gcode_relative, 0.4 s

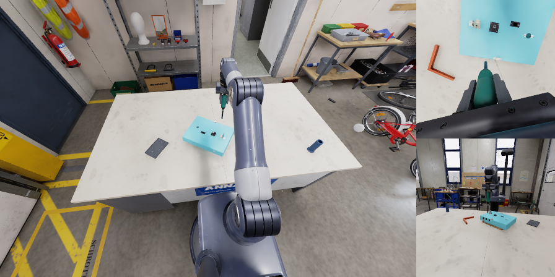R 705 -26 270, -2 0 -100, 11 99 0, 31. Base. Head -6 54. Camera 15 146 842, 58 -6 -81, -10 -99 0

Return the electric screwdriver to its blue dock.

G91 G1 X-41.5 Y-80.1 Z9.2 A0.1 B-0.1 C0.8 S1.1
